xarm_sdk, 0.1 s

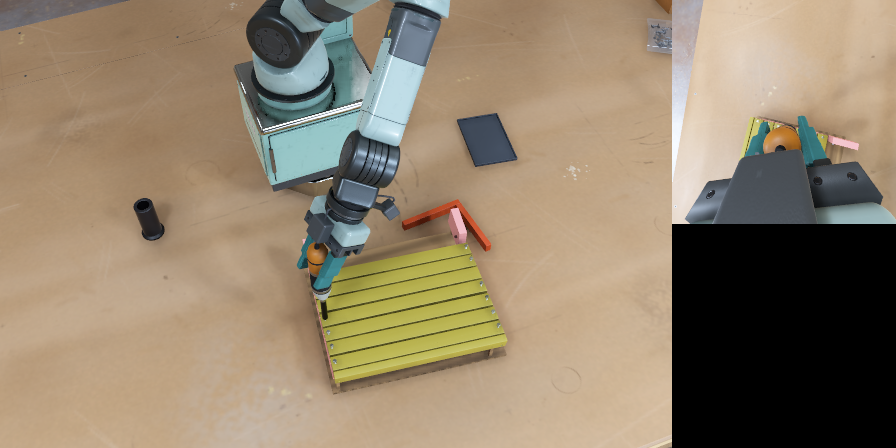R 430 -130 225, 13 -48 -87, -96 -27 1, 39. Camera 1105 -281 1219, -60 17 -78, 33 94 -5
arm.set_servo_cartesian([429.9, -130.4, 225.3, 179.5, -30.1, -74.0])
arm.set_gripper_position(352)

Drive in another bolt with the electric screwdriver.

arm.set_servo_cartesian([428.0, -129.2, 225.3, 179.7, -30.0, -74.0])
arm.set_gripper_position(266)
